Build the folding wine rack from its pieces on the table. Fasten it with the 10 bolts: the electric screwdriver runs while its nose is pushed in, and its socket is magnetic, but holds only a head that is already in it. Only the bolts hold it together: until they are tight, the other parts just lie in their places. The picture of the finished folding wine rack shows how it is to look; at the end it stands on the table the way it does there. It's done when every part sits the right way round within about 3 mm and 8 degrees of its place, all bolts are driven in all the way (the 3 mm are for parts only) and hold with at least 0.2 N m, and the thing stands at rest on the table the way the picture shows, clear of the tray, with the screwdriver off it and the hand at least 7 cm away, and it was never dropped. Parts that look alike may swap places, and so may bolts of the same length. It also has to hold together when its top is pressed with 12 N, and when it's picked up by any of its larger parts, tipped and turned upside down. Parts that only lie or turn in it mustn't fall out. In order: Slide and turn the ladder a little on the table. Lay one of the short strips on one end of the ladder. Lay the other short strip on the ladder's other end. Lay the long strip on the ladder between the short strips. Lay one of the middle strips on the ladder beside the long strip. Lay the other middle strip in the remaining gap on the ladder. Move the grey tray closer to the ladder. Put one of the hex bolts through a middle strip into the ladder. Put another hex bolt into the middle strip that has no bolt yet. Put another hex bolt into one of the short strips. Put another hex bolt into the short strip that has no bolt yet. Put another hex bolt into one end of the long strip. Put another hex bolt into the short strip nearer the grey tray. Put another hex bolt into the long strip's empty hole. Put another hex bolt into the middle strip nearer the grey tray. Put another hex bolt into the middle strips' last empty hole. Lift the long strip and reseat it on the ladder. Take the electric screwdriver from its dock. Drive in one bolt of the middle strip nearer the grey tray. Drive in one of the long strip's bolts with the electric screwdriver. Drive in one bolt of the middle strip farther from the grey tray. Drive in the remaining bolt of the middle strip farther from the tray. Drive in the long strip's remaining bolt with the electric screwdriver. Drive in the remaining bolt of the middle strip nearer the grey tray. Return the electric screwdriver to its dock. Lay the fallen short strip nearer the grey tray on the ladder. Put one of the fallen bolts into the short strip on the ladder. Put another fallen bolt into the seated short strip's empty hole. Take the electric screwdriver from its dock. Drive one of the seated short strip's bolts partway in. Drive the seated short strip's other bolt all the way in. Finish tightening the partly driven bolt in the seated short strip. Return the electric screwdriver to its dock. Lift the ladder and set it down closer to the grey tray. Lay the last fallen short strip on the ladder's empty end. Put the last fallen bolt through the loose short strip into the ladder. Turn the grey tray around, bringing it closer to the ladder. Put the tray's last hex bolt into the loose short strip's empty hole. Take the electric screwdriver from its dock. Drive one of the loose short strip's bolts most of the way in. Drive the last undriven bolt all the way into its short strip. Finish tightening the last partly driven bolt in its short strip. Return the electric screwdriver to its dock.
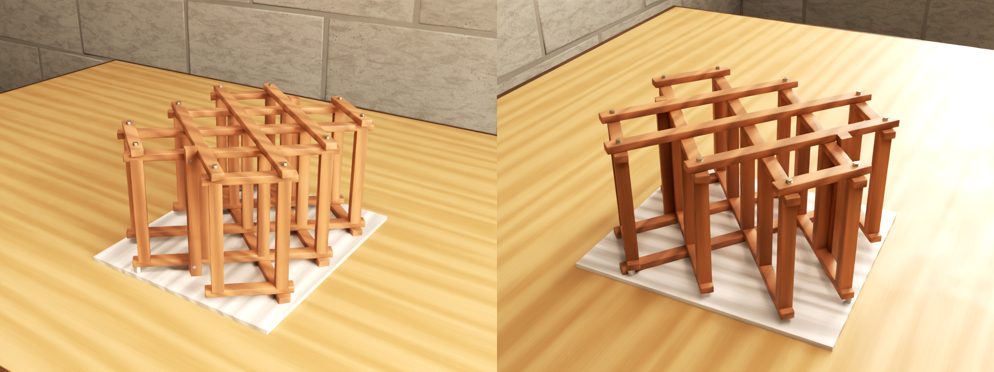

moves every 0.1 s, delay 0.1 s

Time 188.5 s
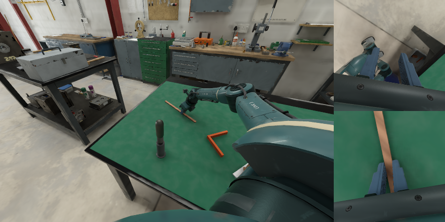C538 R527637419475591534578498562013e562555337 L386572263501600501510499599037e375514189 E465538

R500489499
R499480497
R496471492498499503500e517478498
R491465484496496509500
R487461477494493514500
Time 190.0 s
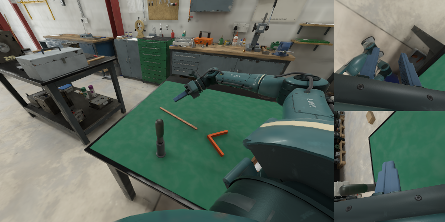C538 R509587382419558496537557573000e591542323 L386571263501600501510499599037e375514189 E465538

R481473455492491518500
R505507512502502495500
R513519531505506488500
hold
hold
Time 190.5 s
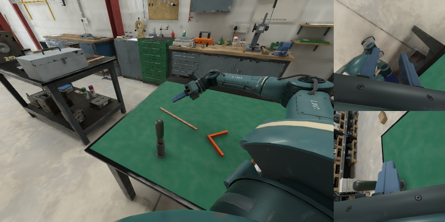C538 R506583376414550490528563572000e593543322 L386572263501600501510499599037e375514189 E465538

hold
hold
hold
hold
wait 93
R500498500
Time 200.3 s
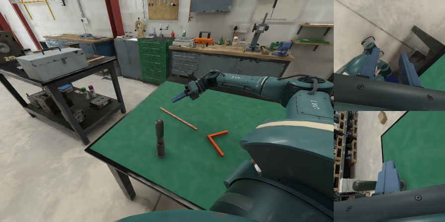C538 R506583376414550490528563572000e593543322 L386572263501600501510499599037e375514189 E465538

R500496500500500500540
R502495501500500500540
R504496503500500499540
R510506506501500491540
R516520508502500478500
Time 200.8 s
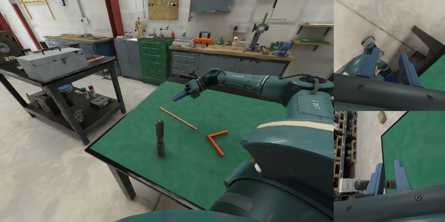C538 R507582377415552490530563572023e593542322 L386572263501600501510499599037e375514189 E465538

R522531510503501471500
R525536511503502471500
R527538512503502472500e488494509
R527537512503501472500 Le500500500
R526537511503501472500e484496512
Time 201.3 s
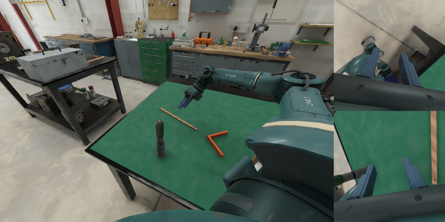C538 R519600382450586494556538573050e589542325 L386573263501600501510499599037e374515189 E465538

R526536512504502472500
R525532512505502472500
R525534510504502472500
R518531508503501480500
R510527505
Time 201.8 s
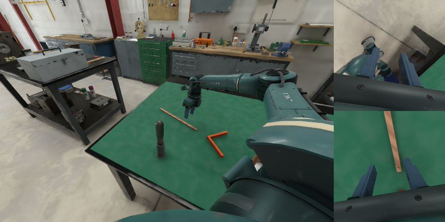C538 R533619388497600501569501573050e579541332 L386573263501600501510499599037e374514189 E465538

R504519502500500498500
R501512500
hold
hold
R500500500
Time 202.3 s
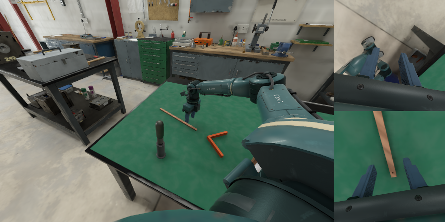C538 R534626388502600501569498573050e575544334 L386573263501600501510499599037e374514189 E465538

hold
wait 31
R499500501500500500486
R497502503
R493504506
R487507511
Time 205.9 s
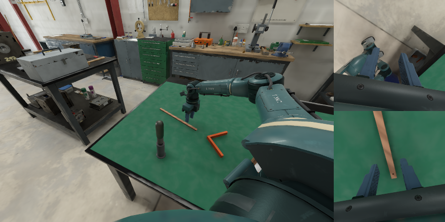C538 R533627389502600501569498573036e574544334 L386573263501600501510499599037e374514189 E465538

R482510516
R480512519501500500500
R481514517
R485514513
R490514509
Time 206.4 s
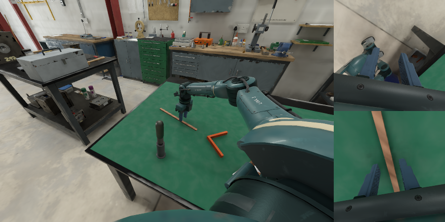C538 R524633397502600501569498573036e560549338 L386573263501600501510499599037e374514189 E465538

R495514505
R499512502
R500508500
R500504500
hold
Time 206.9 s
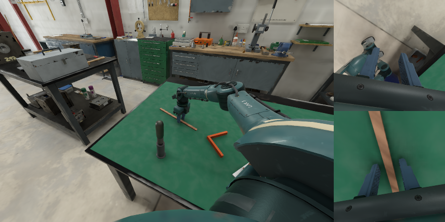C538 R522638399501600502569498573036e554554339 L386573263501600501510499599037e374514189 E465538

hold
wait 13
R500500500500500500464
hold
hold
hold
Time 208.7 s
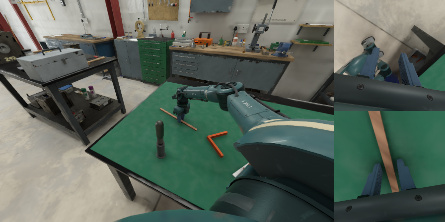C538 R522639399501600502569498573028e553554339 L386573263501600501510499599037e374514189 E465538

hold
hold
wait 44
R500498500
R500495500
R501490500
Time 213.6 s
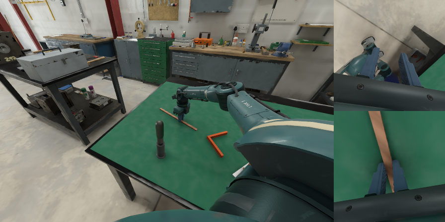C538 R522639399501600502569498573013e554554339 L386573263501600501510499599037e374514189 E465538

R501484500
R500481500
R500482500
R500487500
R500492499
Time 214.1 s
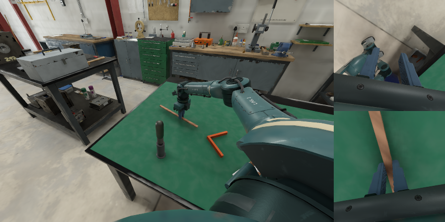C538 R522632399501600502569498573013e557550339 L386573263501600501510499599037e374514189 E465538

R499496500
hold
hold
hold
hold
hold
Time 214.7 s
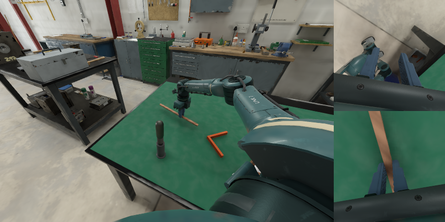C538 R522629399501600502569498573013e557549339 L386573263501600501510499599037e374514189 E465538

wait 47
R499497497498499501500
R498494493496497502500
R495486483492494505500
R492478473487492507500
R490471466483490510500
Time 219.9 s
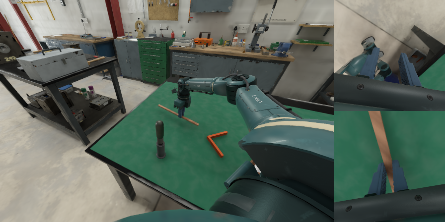C538 R521624394497600493564507577013e559548339 L386573263501600501510499599037e374514189 E465538

R488466462480488512500
R487464459479487514500
R488463459480487515500
R488463459481488516500
R489462459481488517500e510496497
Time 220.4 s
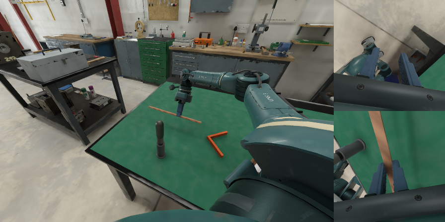C538 R515606374479588458540547579013e565545337 L386573263501600501510499599037e374514189 E465538

R488462459481489517500
R487461460481490518500
R488461460481490519500
R489461462482491520500
R489461462483493521500
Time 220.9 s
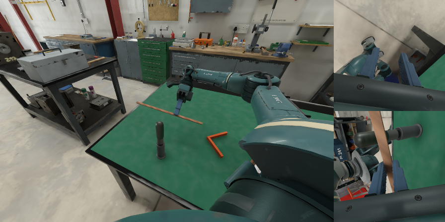C538 R509587353465560428504578563013e571545335 L386574263501600501510499599037e374515189 E465538

R489460461483494521500
R489459461483495522500
R489459463482496522500
R489459464483497522500e513501494
R490459464483498522500 Le501503500
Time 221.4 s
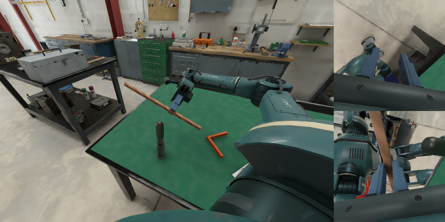C538 R504568335457524413470587539013e578548332 L386574263501600501510499599037e374515189 E465538

R490458464483500523500
R490458465484501523500
R491463468485502520500
R492467472486502518500
R495476479489502513500
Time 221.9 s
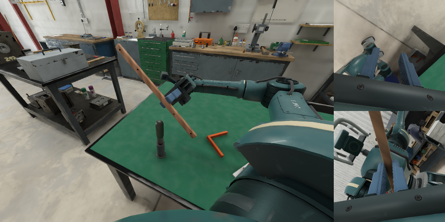C538 R498543315457478412434574514013e584547328 L386573263501600501510499599037e375514189 E465538

R497486488494502508500
R499493494497501504500
hold
hold
hold
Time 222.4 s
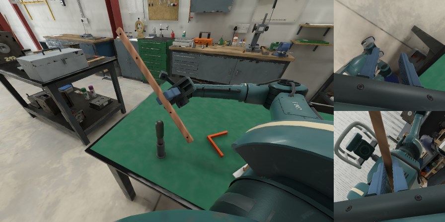C538 R497538310458466416426567509013e586548327 L386573263501600501510499599037e375514189 E465538

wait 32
R499500500499499498500
R499500501498498495500
R499499502496496490500
R498497502493494484500
R497496502491492480500
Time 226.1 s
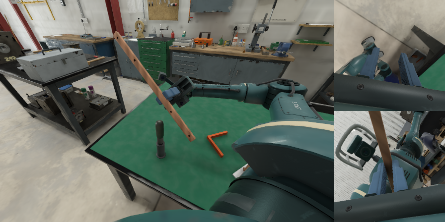C538 R496538311458466416430571506013e585548328 L386573263501600501510499599037e375514189 E465538

R497496502490491477500
R497497503489490476500
R497496503489490476500
R497496503489490476500
R497496503489491476500
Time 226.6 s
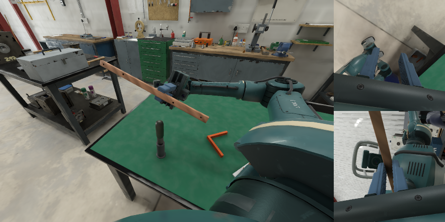C538 R495536312459467415463591483013e583546329 L386573263501600501510499599037e374514189 E465538

R497497503489490476500
R497496503489490476500
R497496503489490476500
R497497503489491476500
R497496503489491476500e497493502
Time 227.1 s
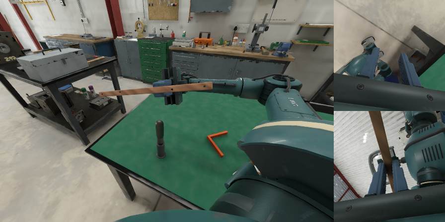C538 R493533315460467414515590459013e582545330 L386573263501600501510499599037e375514189 E465538

R497496503489490476500
R497496502489490476500
R496497503489490476500
R497496503489491476500
R497496503489490475500
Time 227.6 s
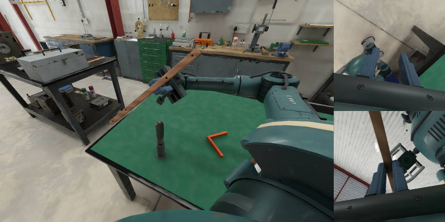C538 R491532316461467414554567450013e580543331 L386574263501600501510499599037e374514189 E465538

R497496503489490476500
R496496503489490476500
R497497503489491476500e497492502
R497496503489491476500 Le500502500
R497496503489490476500e496493502
